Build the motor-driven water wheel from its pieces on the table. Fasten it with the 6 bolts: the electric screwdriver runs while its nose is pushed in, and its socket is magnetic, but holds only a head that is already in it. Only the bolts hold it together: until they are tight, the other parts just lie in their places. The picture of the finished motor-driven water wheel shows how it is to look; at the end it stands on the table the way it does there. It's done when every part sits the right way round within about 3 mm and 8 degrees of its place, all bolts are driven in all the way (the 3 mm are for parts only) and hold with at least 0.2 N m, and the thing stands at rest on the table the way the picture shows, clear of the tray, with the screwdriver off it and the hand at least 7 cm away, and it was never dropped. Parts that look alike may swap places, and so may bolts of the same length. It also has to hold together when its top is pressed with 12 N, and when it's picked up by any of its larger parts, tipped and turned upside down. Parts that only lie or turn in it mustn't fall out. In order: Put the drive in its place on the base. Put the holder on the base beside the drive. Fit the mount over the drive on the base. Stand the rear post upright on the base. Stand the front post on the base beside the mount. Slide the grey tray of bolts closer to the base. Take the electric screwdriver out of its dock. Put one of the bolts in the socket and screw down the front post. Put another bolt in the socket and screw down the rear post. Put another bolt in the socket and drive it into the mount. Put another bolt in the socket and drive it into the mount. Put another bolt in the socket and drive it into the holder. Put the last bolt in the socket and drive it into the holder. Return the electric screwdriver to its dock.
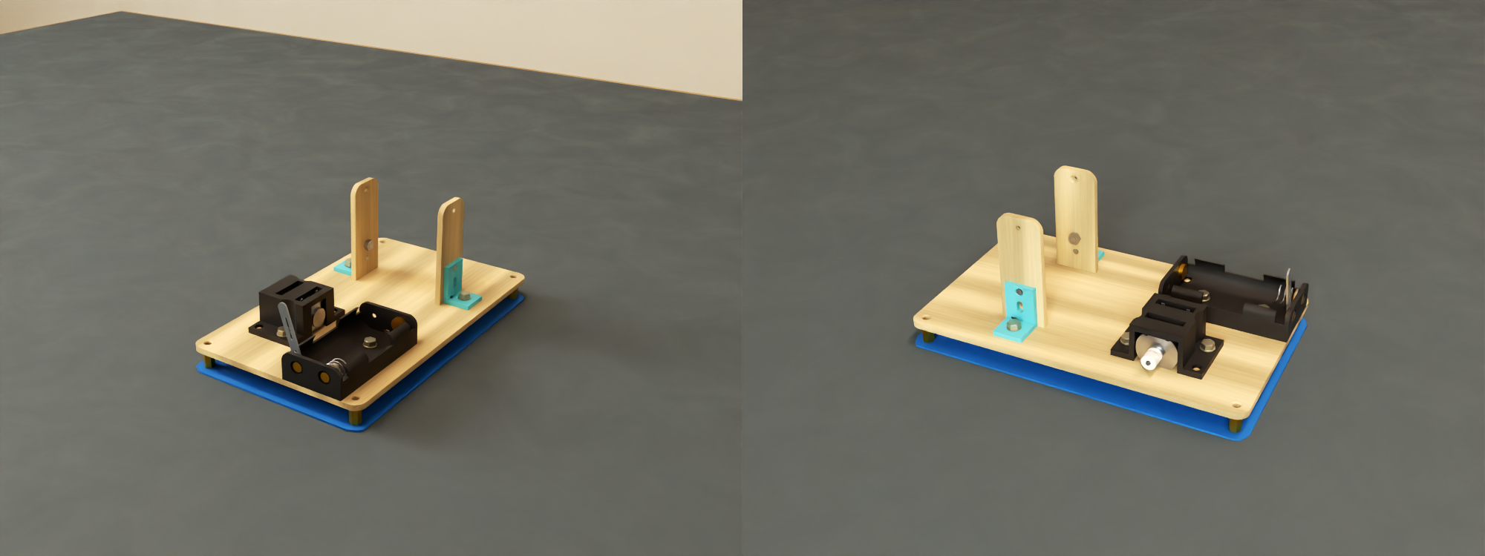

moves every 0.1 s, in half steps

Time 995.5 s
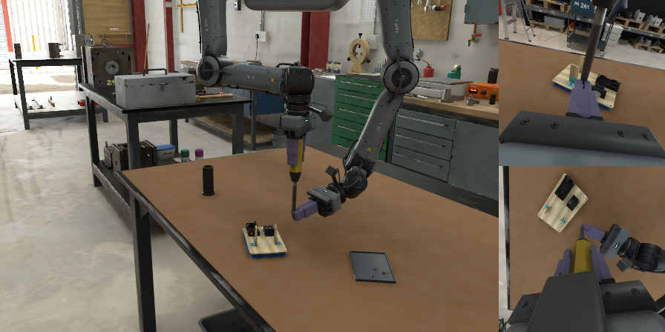C517 R533588552499600500546500589032e476533614 L533627552416528453452501588002e608532584

R501502502499456498500
R501502502499456498500
R501502502501456497500
R498502501501456497500
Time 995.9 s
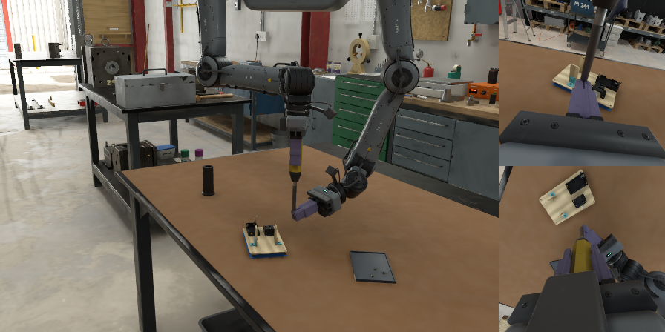C517 R533588553499600500513501599032e475533616 L533627552416528454452501588002e608532584

R498502501501456497500
R500502500500456500500
R502502499500456500500
R502502499502456499500
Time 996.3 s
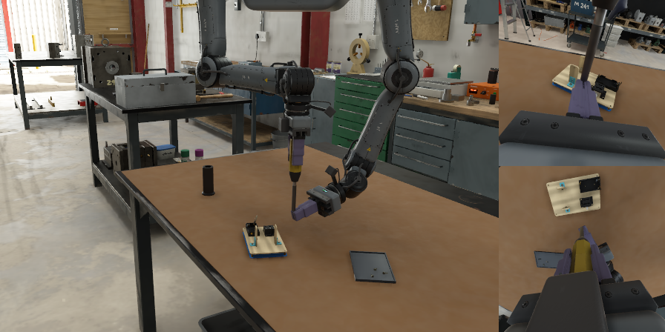C517 R533588552499600500479500598032e475534618 L533627552416527453452501588001e608532584

R502502499500456500500
R502502499499456498500
R500502500501456497500
R501502502499456498500
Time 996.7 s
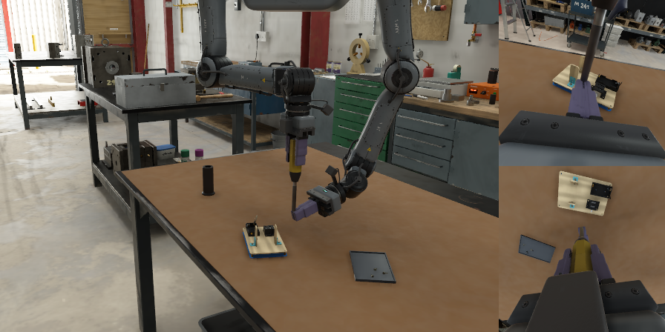C517 R533588552499600500448500585032e475534619 L533627552416527454452501588001e608532584

R501502502499456498500
R501502502502456499500
R500502500502458499500
R500504500501462497500
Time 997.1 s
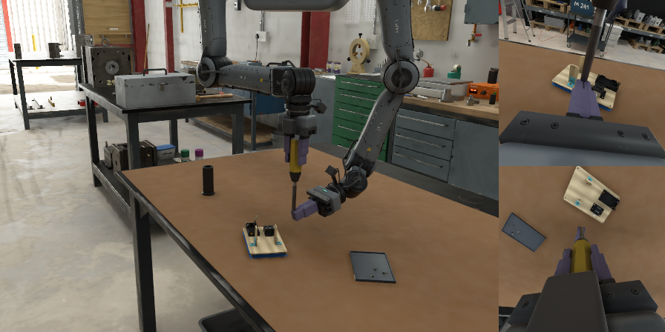C517 R533588552499600500422500563032e475534621 L533627552416527454452501588001e608532584

R500504500499480498500
R502502499500496500500
hold
hold
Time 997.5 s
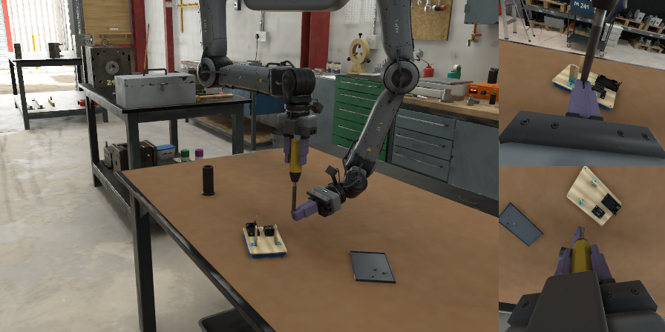C517 R533588552499600500417500556032e476534621 L533627552416527454452501588002e608532584

hold
hold
hold
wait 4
R500502500
